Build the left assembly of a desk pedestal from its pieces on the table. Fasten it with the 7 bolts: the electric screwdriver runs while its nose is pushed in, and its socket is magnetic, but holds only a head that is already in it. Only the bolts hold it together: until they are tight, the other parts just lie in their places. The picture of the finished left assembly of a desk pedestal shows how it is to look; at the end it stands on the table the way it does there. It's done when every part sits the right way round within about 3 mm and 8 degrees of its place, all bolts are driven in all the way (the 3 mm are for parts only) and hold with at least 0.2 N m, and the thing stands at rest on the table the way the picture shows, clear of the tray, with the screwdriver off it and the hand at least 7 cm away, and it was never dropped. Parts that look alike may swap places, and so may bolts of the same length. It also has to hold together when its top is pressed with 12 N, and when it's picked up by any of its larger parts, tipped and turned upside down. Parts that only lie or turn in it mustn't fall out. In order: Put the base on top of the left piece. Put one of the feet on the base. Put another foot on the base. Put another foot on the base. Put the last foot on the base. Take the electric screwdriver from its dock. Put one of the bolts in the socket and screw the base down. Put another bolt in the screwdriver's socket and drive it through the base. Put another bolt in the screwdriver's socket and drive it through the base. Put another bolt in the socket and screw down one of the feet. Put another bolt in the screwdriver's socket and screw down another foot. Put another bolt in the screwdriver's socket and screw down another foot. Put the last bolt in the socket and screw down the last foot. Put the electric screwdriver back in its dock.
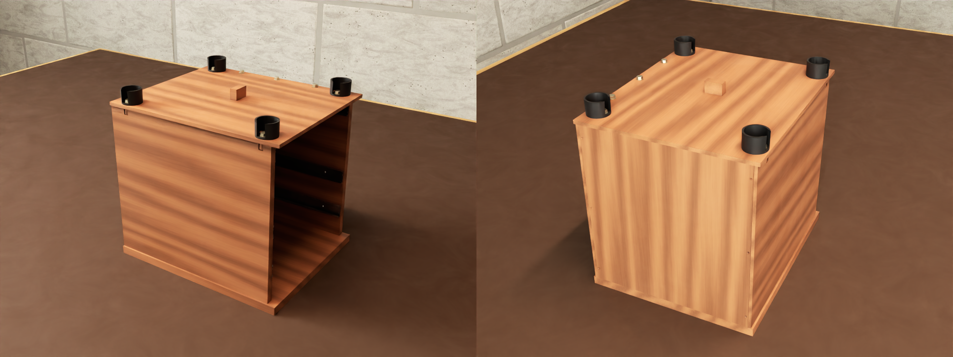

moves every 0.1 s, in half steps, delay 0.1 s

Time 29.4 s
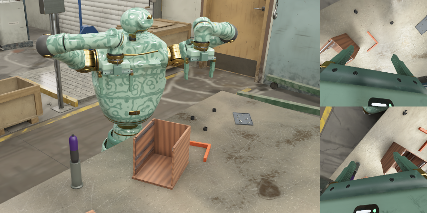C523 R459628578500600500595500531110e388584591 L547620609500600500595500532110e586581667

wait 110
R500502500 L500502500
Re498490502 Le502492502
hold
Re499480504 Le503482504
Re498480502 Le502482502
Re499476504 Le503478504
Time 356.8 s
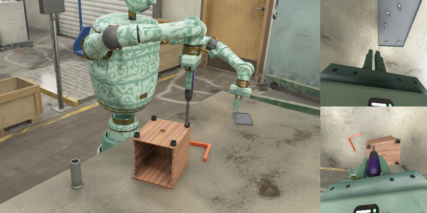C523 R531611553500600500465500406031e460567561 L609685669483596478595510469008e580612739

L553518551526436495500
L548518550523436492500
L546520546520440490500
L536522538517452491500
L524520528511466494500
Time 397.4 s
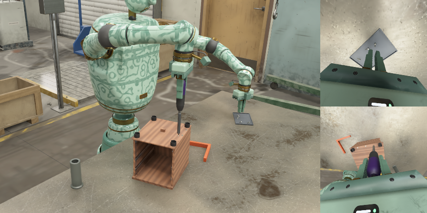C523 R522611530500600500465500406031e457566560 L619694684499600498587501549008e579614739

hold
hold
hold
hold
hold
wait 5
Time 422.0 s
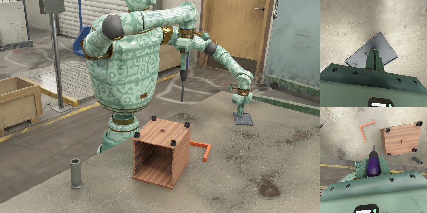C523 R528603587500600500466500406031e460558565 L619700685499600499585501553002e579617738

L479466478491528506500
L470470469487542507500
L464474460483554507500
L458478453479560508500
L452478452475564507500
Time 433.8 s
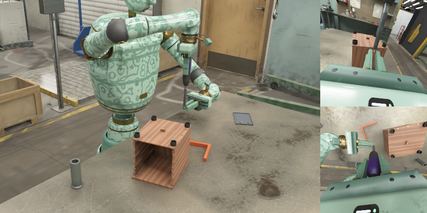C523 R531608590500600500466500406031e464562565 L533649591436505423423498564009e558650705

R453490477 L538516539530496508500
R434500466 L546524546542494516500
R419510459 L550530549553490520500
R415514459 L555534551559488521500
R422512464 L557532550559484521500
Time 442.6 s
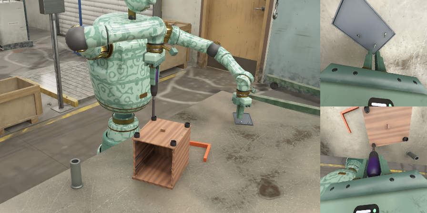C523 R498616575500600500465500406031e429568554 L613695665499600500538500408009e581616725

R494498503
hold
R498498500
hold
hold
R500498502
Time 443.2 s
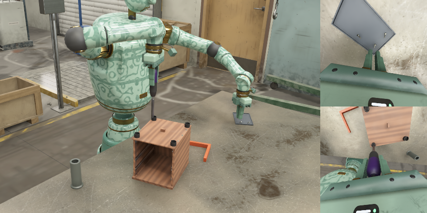C523 R497616575500600500465500406031e428568553 L613695665499600500538500408009e581616725

hold
R498498502
R498498500
R498498498
R500498500
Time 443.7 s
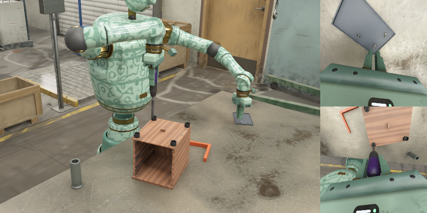C523 R497616575500600499466500406031e428568553 L613695665499600500538500408009e581616725

R501498504
R496498503
R496498499
R499498496
R504500497
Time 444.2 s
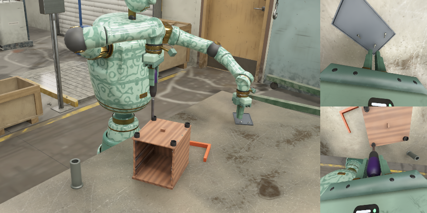C523 R497616575501600499466500406031e428568553 L613695665499600500538500408009e581616725

R503500504
R497500507
R496498503
R498498498
hold
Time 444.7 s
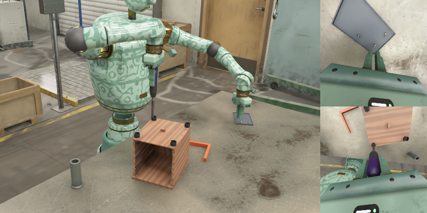C523 R497617575500600499466499406031e428568553 L613695665499600500538500408009e581616725

R500498502
R498498502
hold
R498500500
R500502500
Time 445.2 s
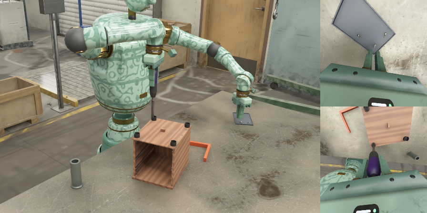C523 R497617575500600500465500406031e428568553 L613695665499600500538500408009e581616725

R500502500
R500502500
R500502500
R498506500
R500508500
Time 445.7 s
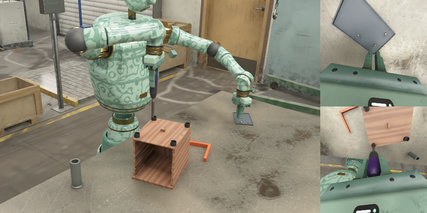C523 R497618575500600500465500406031e428569553 L613695665499600500538500408009e581616725

R500510500
R500496500
hold
hold
hold
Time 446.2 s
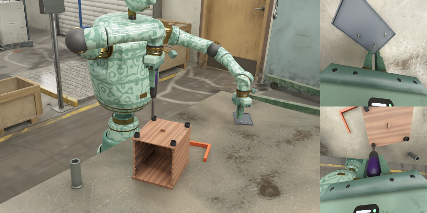C523 R497618575500600500465500406031e429569553 L613695665499600500538500408009e581616725

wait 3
R498502500
R498504500
R500506500
hold
R500504500
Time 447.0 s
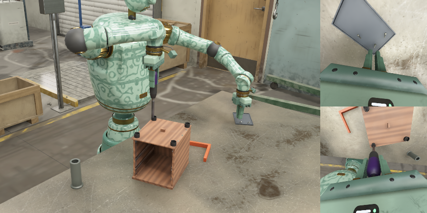C523 R497618575500600500465500406031e428569553 L613695665499600500538500408009e581616725

R500506500
hold
hold
hold
R498506500
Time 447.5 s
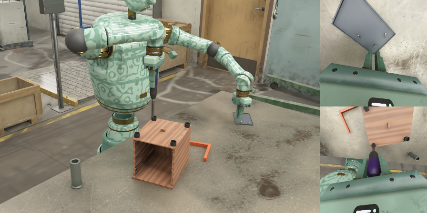C523 R497618575500600500465500406031e429569553 L613695665499600500538500408009e581616725

hold
R500506500
R500506500
hold
hold
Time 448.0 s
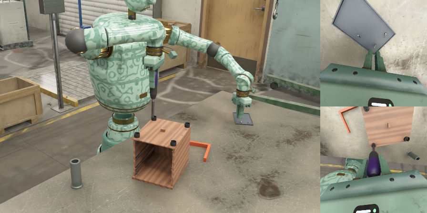C523 R497619575500600499466499406031e429569553 L613695665499600500538500408009e581616725

R500506500
hold
R500508500
hold
hold
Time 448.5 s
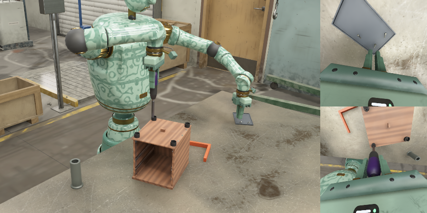C523 R497619575500600499466499406031e429569553 L613695665499600500538500408009e581616725

hold
hold
hold
hold
hold
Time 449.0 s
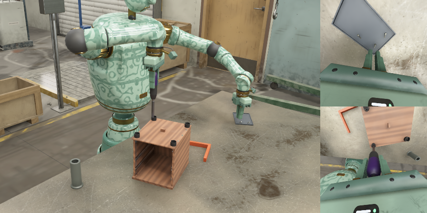C523 R497619575500600499466499406031e429569553 L613695665499600500538500408009e581616725

hold
R498508500
hold
R500506500
hold
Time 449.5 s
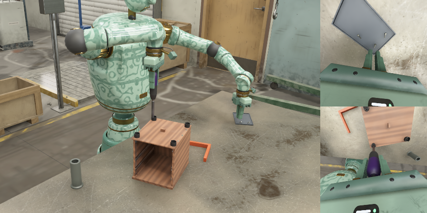C523 R497619575500600499466499406031e428570553 L613695665499600500538500408009e581616725

R500506500
hold
hold
R500508500
hold
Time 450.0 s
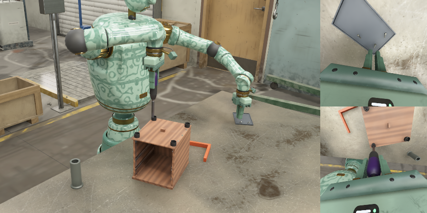C523 R497619575500600499466499406031e429570553 L613695665499600500538500408009e581616725

hold
hold
hold
hold
hold
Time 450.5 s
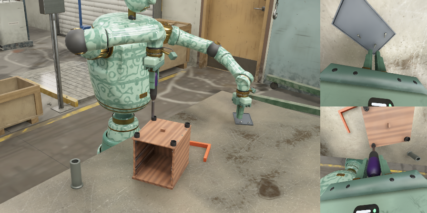C523 R497619575500600499466499406031e429570553 L613695665499600500538500408009e581616725

hold
R498508500
hold
R500506500
R500506500
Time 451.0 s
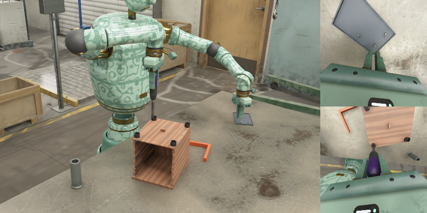C523 R497620575500600499466499406031e428570553 L613695665499600500538500408009e581616725

hold
hold
R500508500
hold
hold
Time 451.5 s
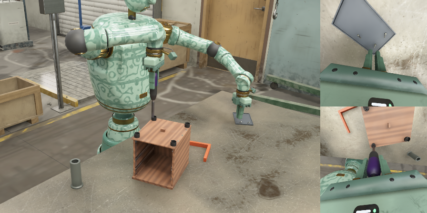C523 R497620575500600499466499406031e429570553 L613695665499600500538500408009e581616725

hold
hold
hold
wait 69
R498504500
R498500500
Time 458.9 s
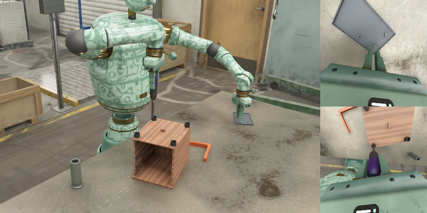C523 R497620575500600499465499406031e429570553 L613695665499600500538500408009e581616725

R498498500
R500496500
R500496500
R500494500
R498490500
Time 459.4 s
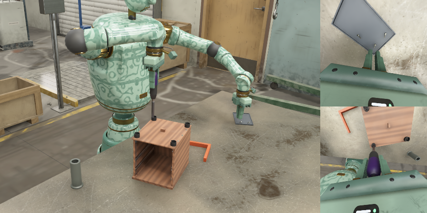C523 R497619575500600500466500406031e429569553 L613695665499600500538500408009e581616725

R498488502
R500486502
R502482502
R502474502
R505468505
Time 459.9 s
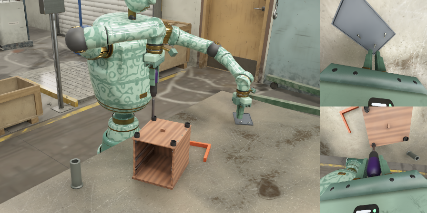C523 R497615575500600500465500406031e429568553 L613695665499600500538500408009e581616725

R518464511
R540466517
R559472523
R573476529
R584476533
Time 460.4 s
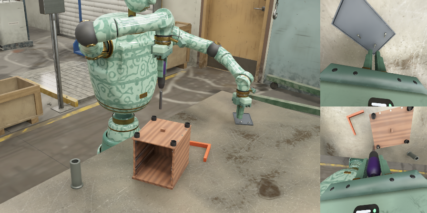C523 R507608579500600500465500406031e437563556 L613695665499600500538500408009e581616725

R582478535
R576482532
R562486527
R544490518
R526494509
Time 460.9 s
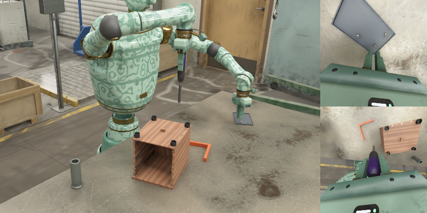C523 R527603587500600500466500406031e458559564 L614695665499600500538500408009e581616725

hold
hold
hold
hold
hold
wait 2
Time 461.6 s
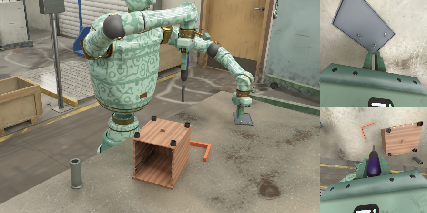C523 R529603587500600500466500406031e461558565 L613695665499600500538500408009e581616725

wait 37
L503502504500502500500
L509508504500504500500
L515516505500506500500
L520522506500506500500
L518524507500506500500
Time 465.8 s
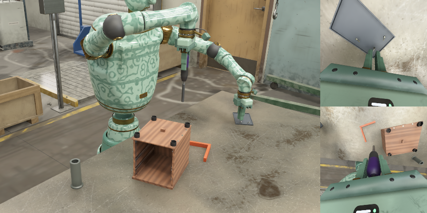C523 R529603587500600500466500406031e461558565 L616698666499600500535500406009e580617724

L511520504500506498500
R498496502 L507514503
L502508502
hold
hold
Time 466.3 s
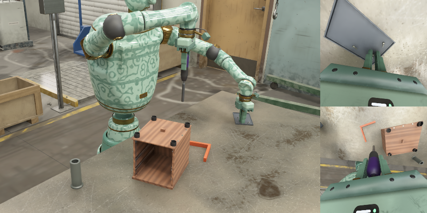C523 R529603588500600500465500406031e461558565 L618702667499600500533500405009e580619722

L500498500500500500497
hold
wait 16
L500496502
L501494504
L503492506
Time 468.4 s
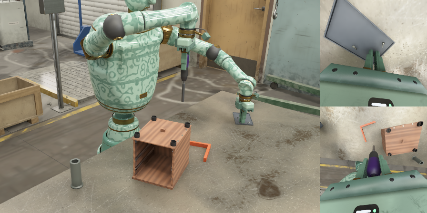C523 R529603587500600500466500406031e461558565 L618702667499600500533500405007e580619722

L503494506
L503498506
L505504505
L503506506
L500504502
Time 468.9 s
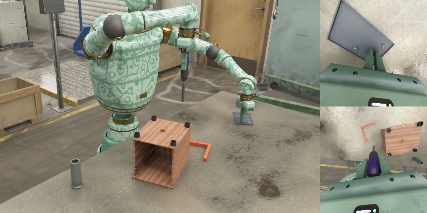C523 R529603588500600500466500406031e461558565 L620701668499600500532500405007e580619722

hold
hold
hold
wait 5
L498500500500500500505
hold
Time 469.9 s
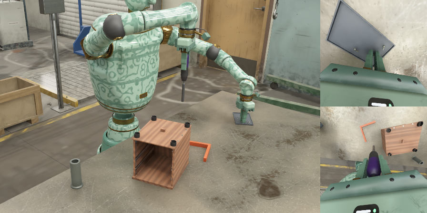C523 R529603588500600500466500406031e461558565 L620702668499600500533500405007e580619722

hold
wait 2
L500496502
L500492502
L500484500
L498478498500500500503
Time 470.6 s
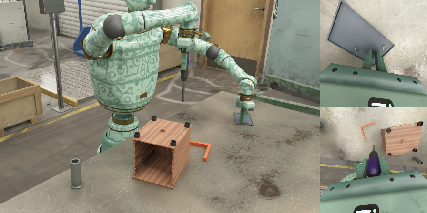C523 R529603588500600500466500406031e461558565 L620701668499600500533500405012e580619722

L493472497500500500503
L485470497500500500494
L479476496
L478484494
L485494495
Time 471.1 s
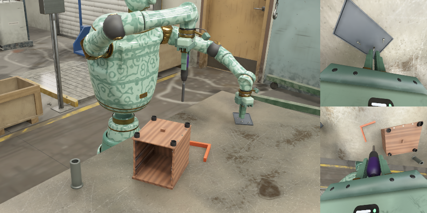C523 R529603588500600500466500406031e461558565 L617695667499600500532500405007e581615725

L491502498
hold
L498500500
hold
hold
L498500500
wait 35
L500500500
L500506502
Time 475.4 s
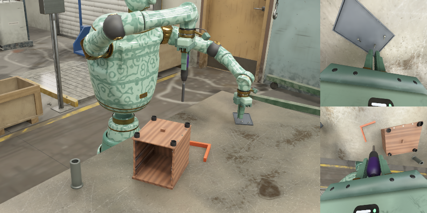C523 R529603588500600500466500406031e461558565 L615695667499600500532500405007e581615726

L502512502
L502520502500502500500
L502524502
L500522502500502500500
L500516500
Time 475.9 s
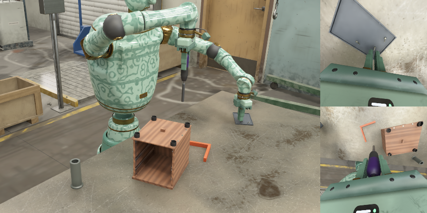C523 R529603587500600500466500406031e461558565 L616699667499600500532500405007e580618724

L500510500
L500504500
hold
hold
L498500500500500498493
hold
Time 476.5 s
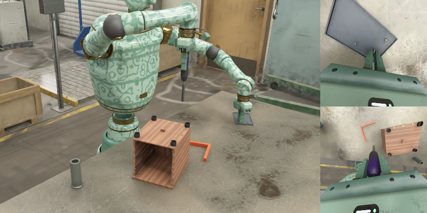C523 R529603588500600500466500406031e461558565 L616702667499600500531500405007e580619723

hold
hold
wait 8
L500498502498500500508
L500494502
L500486500500502500500
